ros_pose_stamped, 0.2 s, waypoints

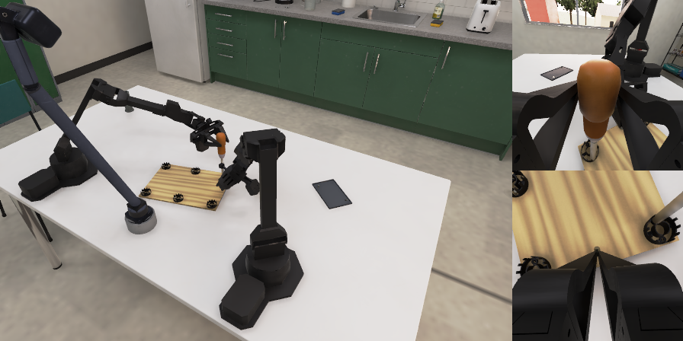R 278 -147 790, -2 51 -86, 100 3 -1, 2. L 354 -105 936, -20 -97 -15, -98 20 1, 36. Camera -491 -757 1633, 68 40 -62, 52 -86 0
right_pose: {position: {x: 0.2783, y: -0.1470, z: 0.7904}, orientation: {x: -0.672, y: -0.691, z: -0.182, w: 0.195}}
right_gripper: {position: 0.0017}
left_pose: {position: {x: 0.3543, y: -0.1053, z: 0.9364}, orientation: {x: 0.481, y: -0.586, z: 0.410, w: 0.507}}
left_gripper: {position: 0.0364}

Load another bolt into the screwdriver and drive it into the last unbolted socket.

right_pose: {position: {x: 0.2794, y: -0.1427, z: 0.7837}, orientation: {x: -0.671, y: -0.691, z: -0.185, w: 0.195}}
right_gripper: {position: 0.0000}
left_pose: {position: {x: 0.3545, y: -0.1052, z: 0.9363}, orientation: {x: 0.481, y: -0.586, z: 0.409, w: 0.508}}
left_gripper: {position: 0.0324}
